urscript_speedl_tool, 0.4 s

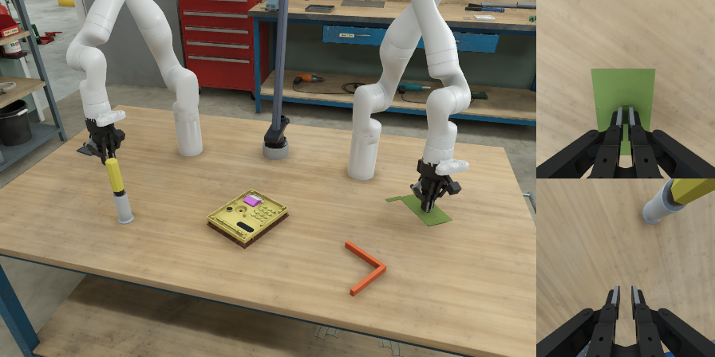R -510 663 1123, -1 100 -3, -58 -3 -81, 16. L 453 723 952, 2 100 -5, -95 1 -30, 6. Camera 812, -1 55 83, 100 1 0

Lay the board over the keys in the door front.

speedl(in_tool([0.000, 0.000, 0.000, 0.00, 0.00, 0.00]), a=5) # right
rq_move(208) # right
speedl(in_tool([-0.070, 0.211, -0.002, -0.03, 0.00, 0.45]), a=5) # left
rq_move(255) # left
